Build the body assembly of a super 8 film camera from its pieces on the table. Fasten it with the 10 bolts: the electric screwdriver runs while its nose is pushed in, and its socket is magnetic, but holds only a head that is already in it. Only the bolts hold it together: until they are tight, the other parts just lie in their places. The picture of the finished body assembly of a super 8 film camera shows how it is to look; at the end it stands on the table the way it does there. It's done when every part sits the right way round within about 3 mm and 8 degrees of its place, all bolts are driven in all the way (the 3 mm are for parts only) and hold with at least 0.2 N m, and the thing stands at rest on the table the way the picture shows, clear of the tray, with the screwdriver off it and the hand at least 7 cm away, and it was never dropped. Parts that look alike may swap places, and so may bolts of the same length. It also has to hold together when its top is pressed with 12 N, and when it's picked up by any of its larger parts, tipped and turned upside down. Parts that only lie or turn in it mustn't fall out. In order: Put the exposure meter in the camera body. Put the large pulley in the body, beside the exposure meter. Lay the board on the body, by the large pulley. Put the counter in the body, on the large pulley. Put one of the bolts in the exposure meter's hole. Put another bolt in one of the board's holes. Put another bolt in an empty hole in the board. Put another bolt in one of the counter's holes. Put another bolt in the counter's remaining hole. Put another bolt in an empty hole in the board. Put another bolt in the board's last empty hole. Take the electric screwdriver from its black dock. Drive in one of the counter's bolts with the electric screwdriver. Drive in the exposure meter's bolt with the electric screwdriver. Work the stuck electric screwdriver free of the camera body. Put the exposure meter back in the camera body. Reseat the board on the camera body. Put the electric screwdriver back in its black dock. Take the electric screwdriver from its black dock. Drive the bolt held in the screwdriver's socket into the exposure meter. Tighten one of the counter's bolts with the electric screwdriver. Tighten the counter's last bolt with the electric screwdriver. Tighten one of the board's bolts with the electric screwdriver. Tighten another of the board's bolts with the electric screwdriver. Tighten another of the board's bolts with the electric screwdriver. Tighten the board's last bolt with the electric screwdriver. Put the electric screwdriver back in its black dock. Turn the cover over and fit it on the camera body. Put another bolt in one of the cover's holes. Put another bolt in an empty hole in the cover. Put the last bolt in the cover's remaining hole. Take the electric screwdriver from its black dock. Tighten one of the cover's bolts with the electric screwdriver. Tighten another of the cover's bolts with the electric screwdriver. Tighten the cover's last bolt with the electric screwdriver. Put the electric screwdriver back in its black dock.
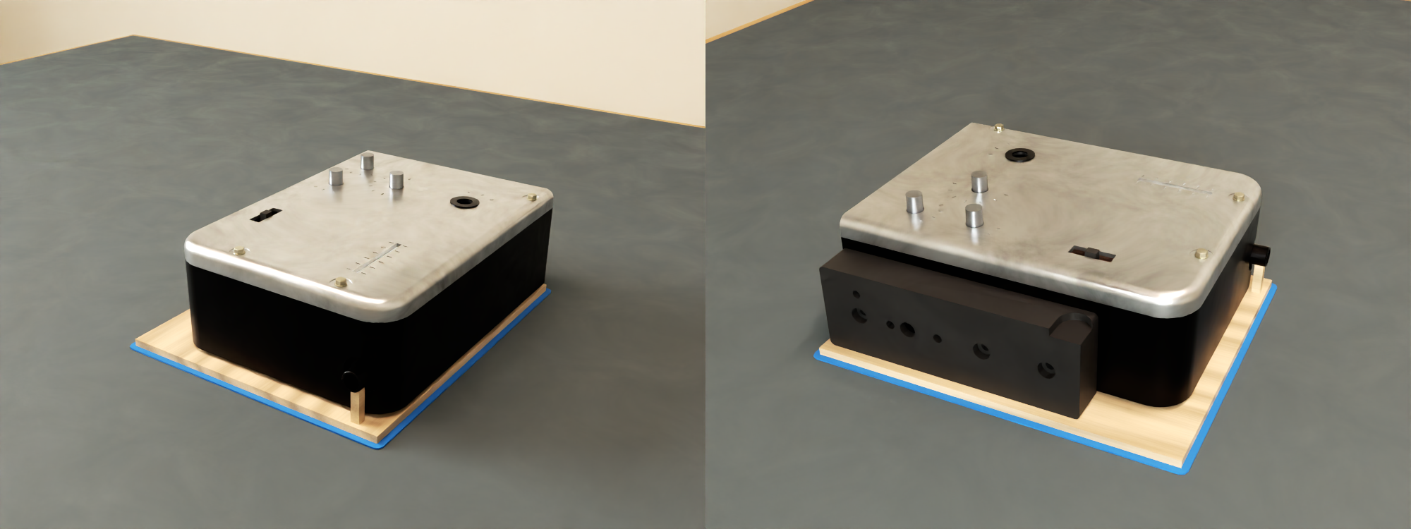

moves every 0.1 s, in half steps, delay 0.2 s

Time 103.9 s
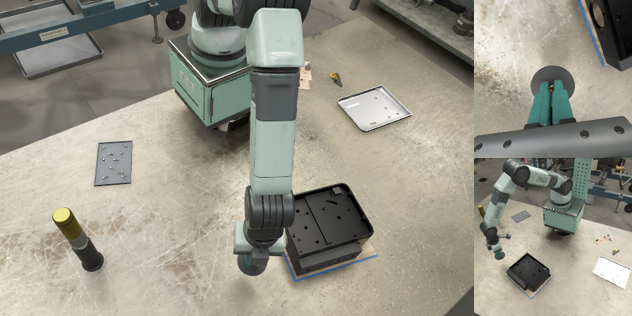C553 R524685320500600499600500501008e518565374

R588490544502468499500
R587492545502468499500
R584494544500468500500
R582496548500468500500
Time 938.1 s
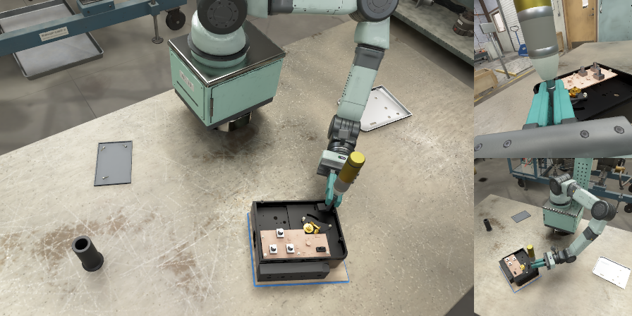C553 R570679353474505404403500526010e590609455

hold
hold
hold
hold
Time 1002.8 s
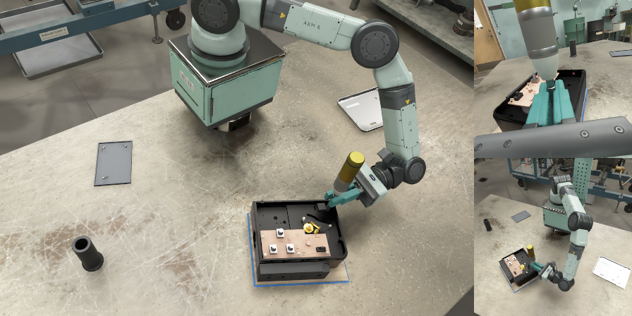C553 R568679355410504458458498591010e586615421

hold
hold
hold
R500500500500494500500
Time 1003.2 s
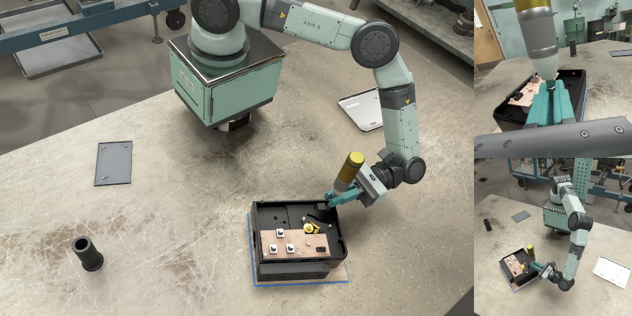C553 R568679355410504458458498591010e586615421

R499502498500486500500
R501502497502480499500
R501502497501476497500
R502502499499482498500
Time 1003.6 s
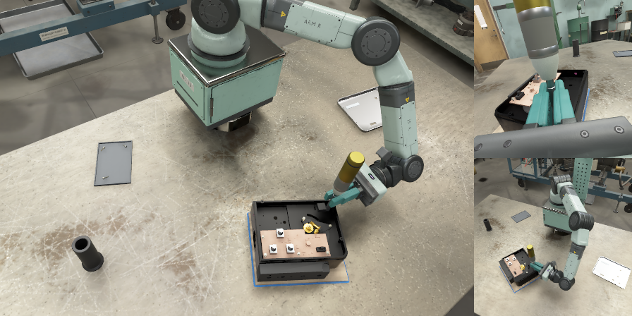C553 R568679355412504453453498588010e586614423

R500502500500492500500
hold
hold
hold
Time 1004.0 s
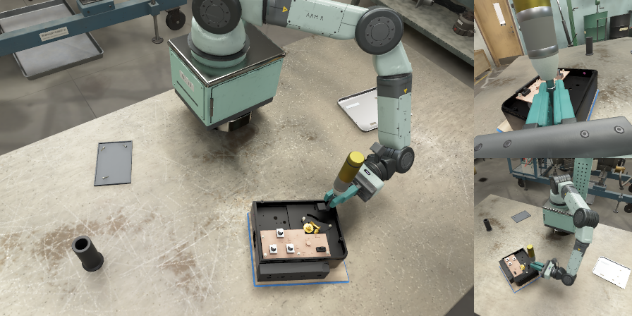C553 R568679354418504443443499582010e588611428

hold
hold
hold
hold
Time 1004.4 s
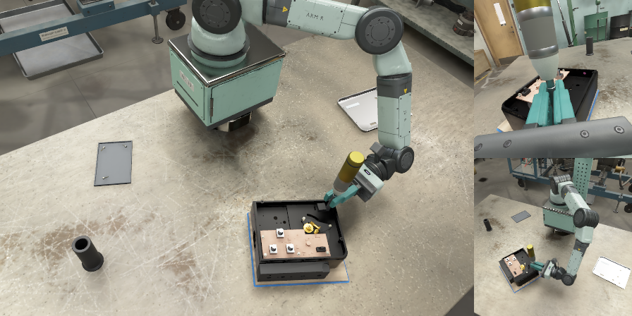C553 R568679354418504443443499582010e588611428

hold
hold
hold
hold
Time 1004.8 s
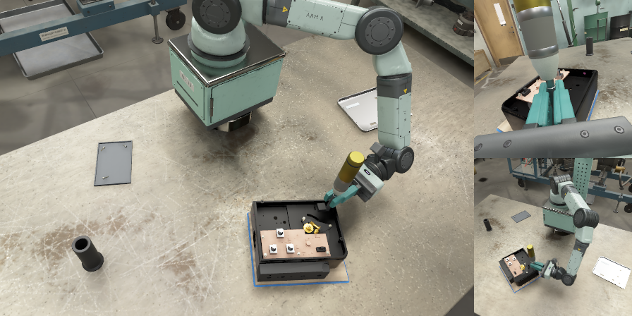C553 R568679354418504443443499582010e588611428

hold
hold
hold
hold
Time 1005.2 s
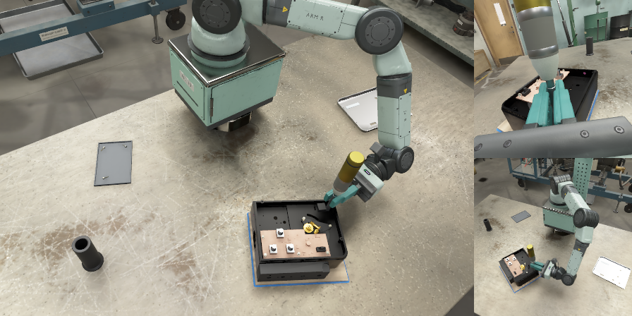C553 R568679354418504443443499582010e588611428

hold
R500502500502496499500
R502502499502488499500
R502502499500480500500
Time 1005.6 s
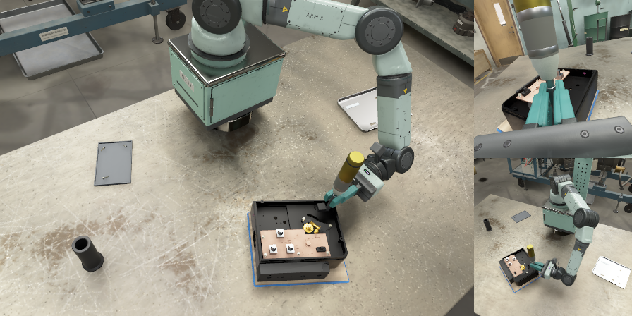C553 R568679354418504443443499582010e588611428

R502502499499476498500
R503502501502480499500
hold
R501500502
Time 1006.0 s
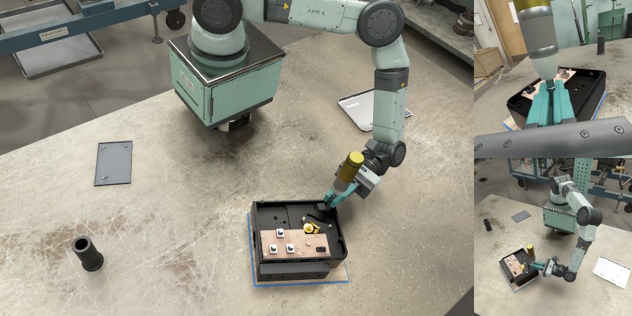C553 R568679354428504431431500572010e589608434

hold
hold
hold
hold
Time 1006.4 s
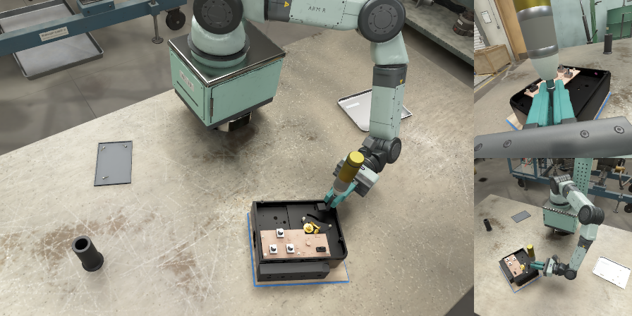C553 R568679354429505430430499571010e589608435

hold
hold
hold
hold
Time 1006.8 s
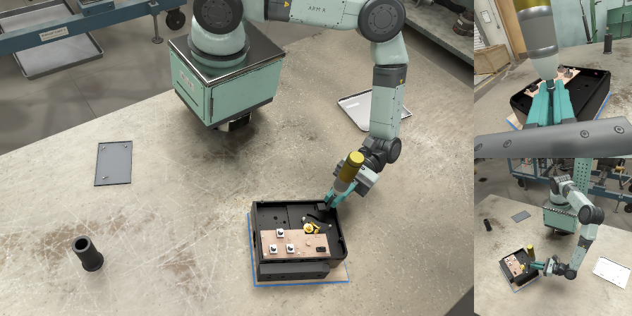C553 R568679354429505430430499571010e589608434

hold
hold
hold
hold
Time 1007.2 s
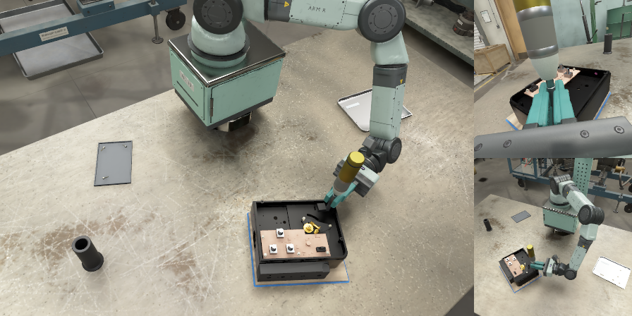C553 R568679354429505430430499571010e589608434

hold
hold
hold
R501500502500498500500
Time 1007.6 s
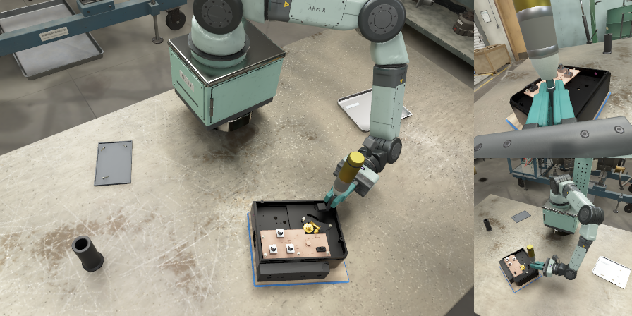C553 R568679354429505430430499571010e589608434

R501500502500490500500
R503502501500482500500
R502502499500478500500
R503502501499478498500
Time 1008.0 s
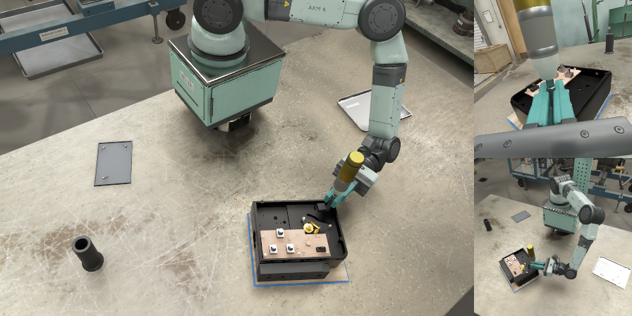C553 R568679354431505427427500569010e589608436

R501502502502486499500
hold
hold
R499502503500500500500
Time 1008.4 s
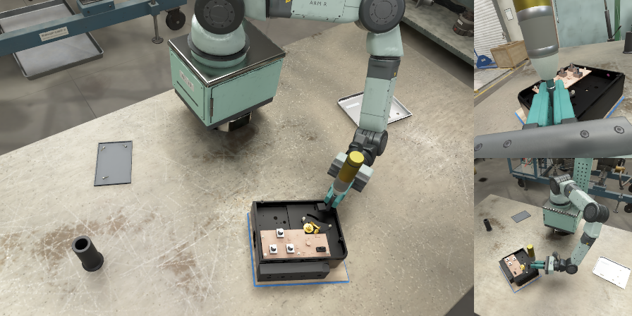C553 R569679353442505418418500558010e590607442

hold
hold
hold
hold
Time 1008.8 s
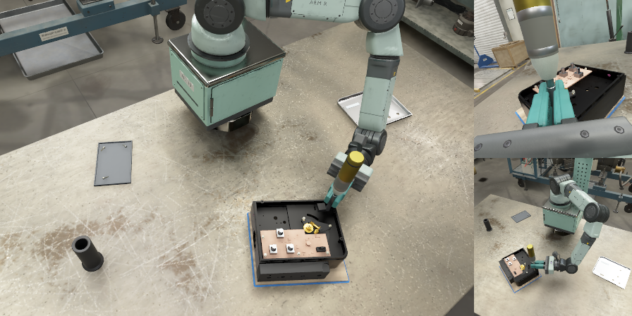C553 R569679353443505418418500557010e590607442

hold
hold
hold
hold
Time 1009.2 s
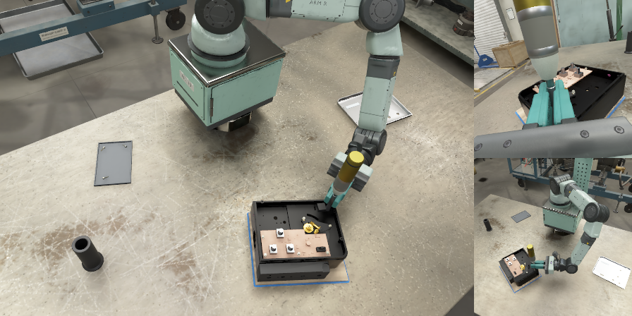C553 R569679353443505418418500557010e590607442

hold
hold
hold
hold
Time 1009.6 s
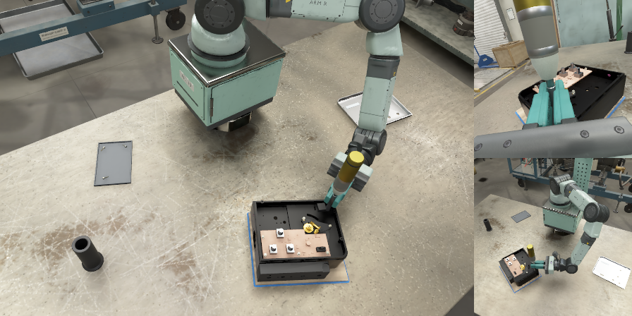C553 R569679353443505418418500557010e590607442

hold
hold
hold
hold
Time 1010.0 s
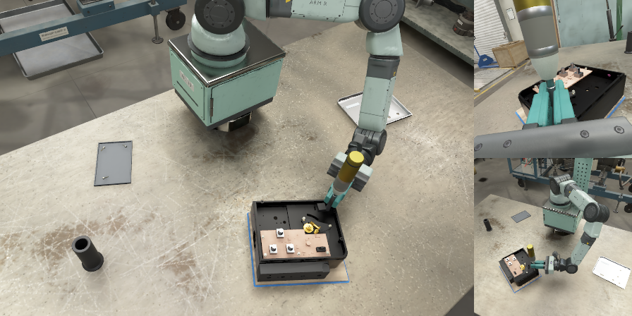C553 R569679353443505418418500557010e590607442

hold
hold
hold
hold
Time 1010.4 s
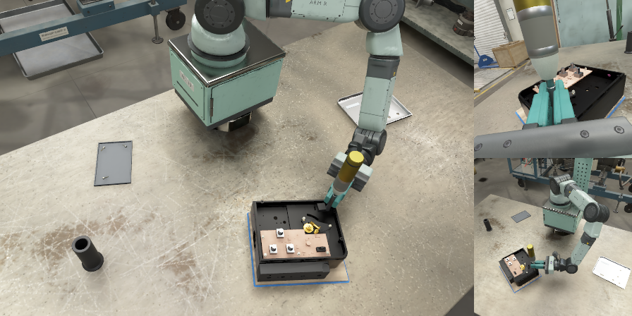C553 R569679353443504418418500557010e590607442

hold
hold
hold
hold
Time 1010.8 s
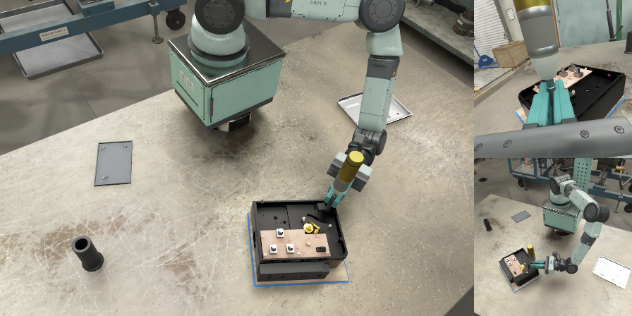C553 R569679353443504418418500557010e590607442

hold
hold
hold
hold
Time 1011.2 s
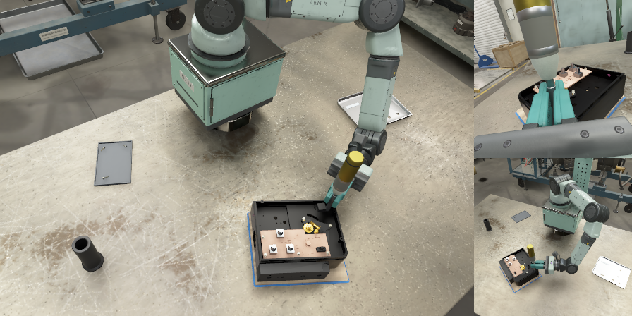C553 R569679353443504418418500557010e590607442

hold
hold
hold
hold
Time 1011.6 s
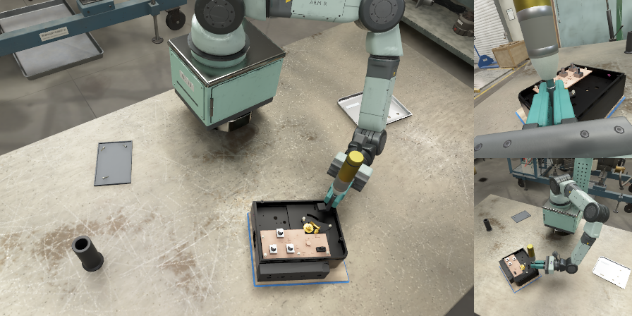C553 R569679353443504418418500557010e590607442

hold
hold
hold
hold
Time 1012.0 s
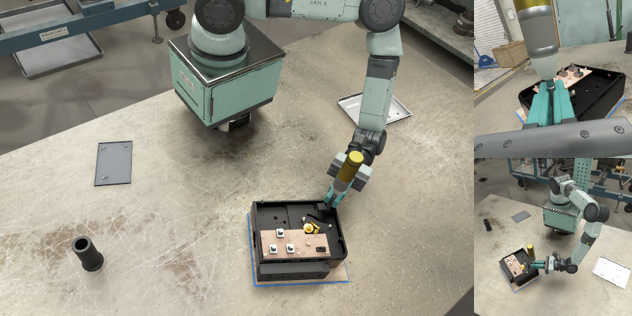C553 R569679353443504418418500557010e590607442

hold
hold
hold
hold
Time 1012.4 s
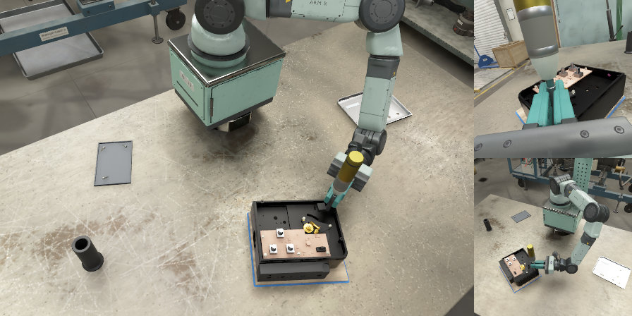C553 R569679353443504418418500557010e590607442

hold
hold
hold
hold
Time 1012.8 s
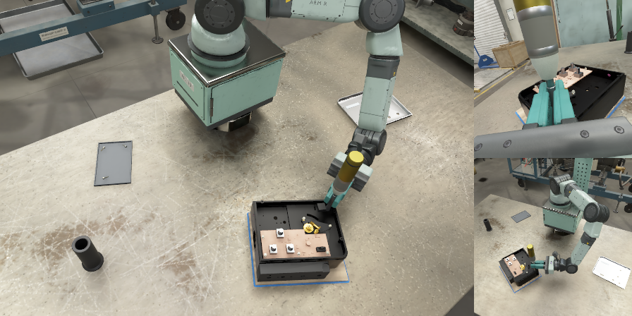C553 R569679353443504418418500557010e590607442

hold
hold
hold
R500500500502500499500
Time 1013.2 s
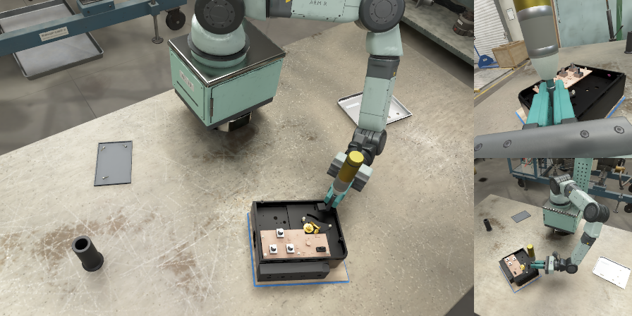C553 R569679353443504418418500557010e590607442

hold
hold
hold
hold
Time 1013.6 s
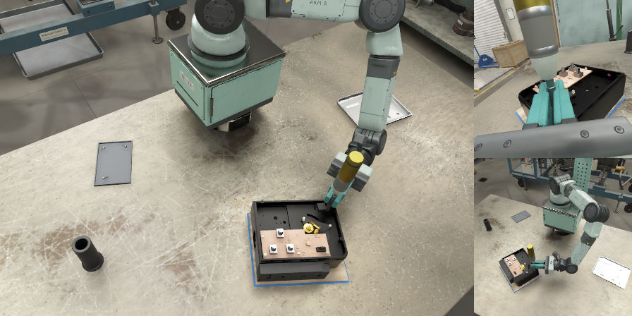C553 R569679353443505418418500557010e590607442

hold
hold
hold
hold
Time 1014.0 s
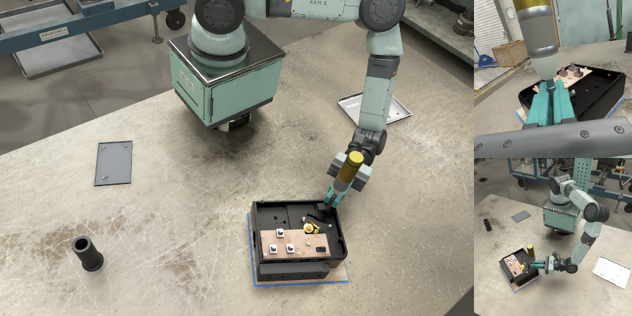C553 R569679353443505418418500557010e590606442

hold
hold
hold
hold
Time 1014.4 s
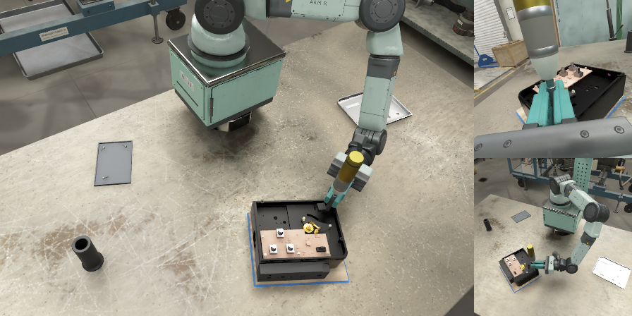C553 R569679353443505418418500557010e590606442

hold
hold
hold
hold
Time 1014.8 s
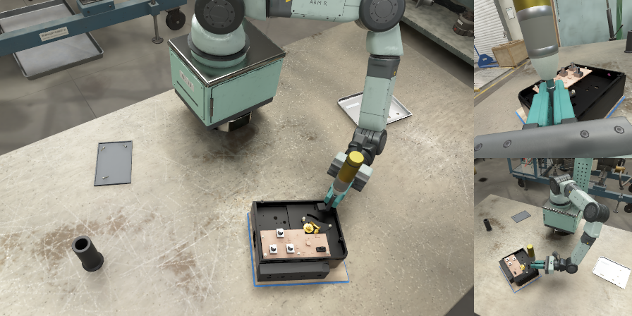C553 R569679353443505418418500557010e590606442

hold
hold
hold
hold
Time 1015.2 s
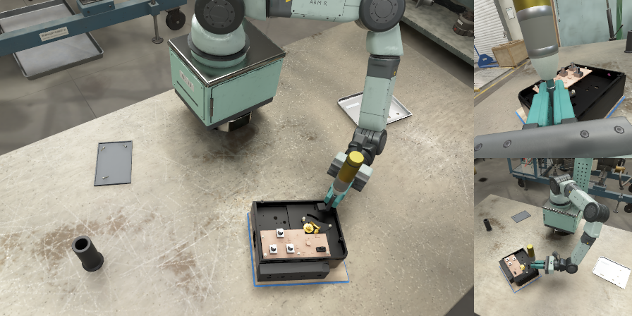C553 R569679353443505418418500557010e590606442

hold
hold
hold
R501502502
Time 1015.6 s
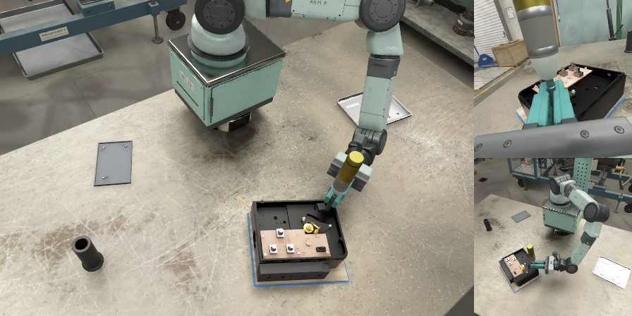C553 R569679353443505418418500557010e590606442

R501504502
R501506502
hold
hold
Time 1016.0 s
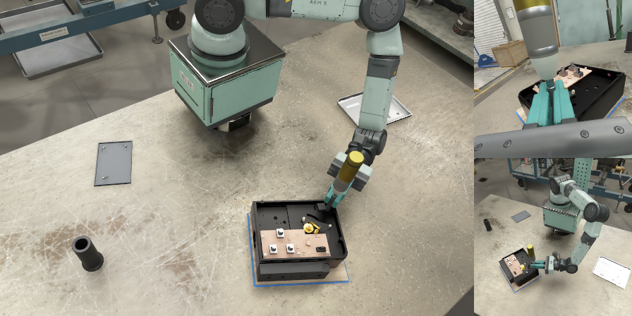C553 R569679353443505418418500557010e590607442

hold
hold
hold
hold
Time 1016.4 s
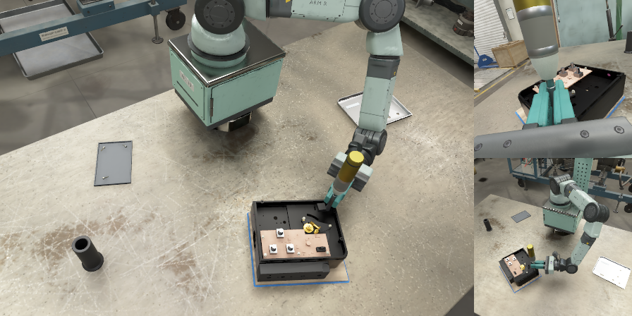C553 R569679353443505418418500557010e590607442

hold
hold
hold
hold
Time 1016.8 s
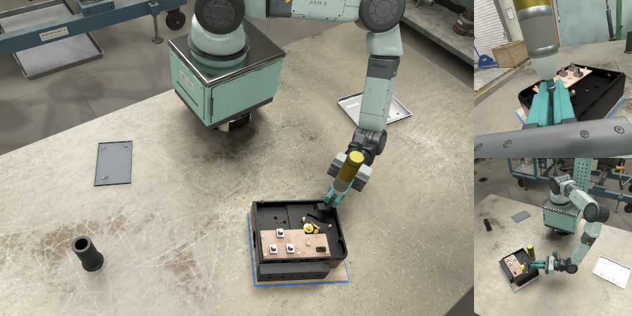C553 R569679353443505418418500557010e590607442

hold
hold
hold
hold
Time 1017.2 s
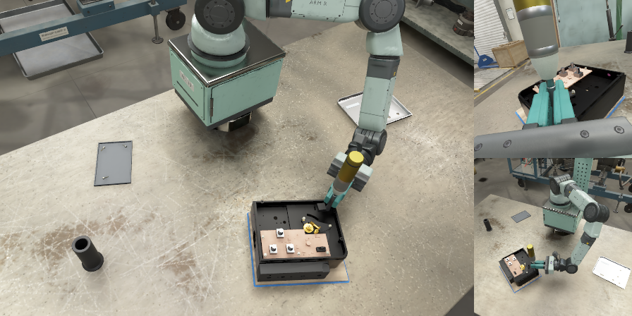C553 R569679353443505418418500557010e590607442

hold
hold
hold
hold
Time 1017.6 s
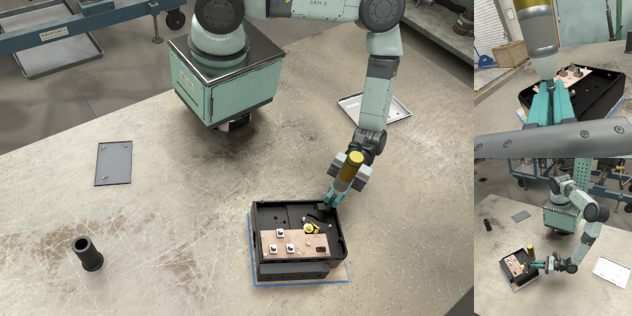C553 R569679353443505418418500557010e590607442

hold
hold
hold
R500508500
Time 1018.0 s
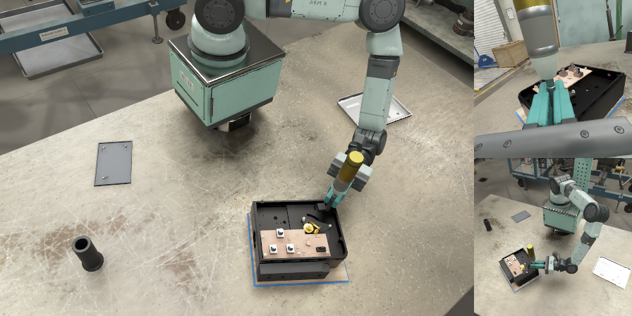C553 R569679353443505418418500557010e590607442

R501510502
hold
R501512502502500499500
hold
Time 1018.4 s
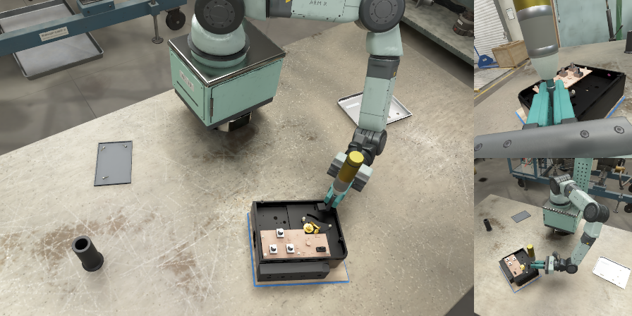C553 R569679353443504418418501557010e590607442

hold
hold
hold
hold
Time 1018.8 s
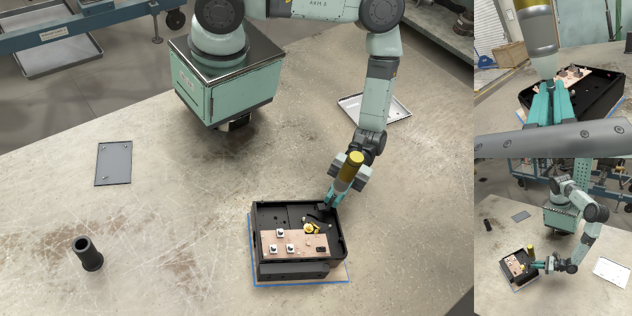C553 R569679353442504418418500558010e590607442

hold
hold
hold
hold
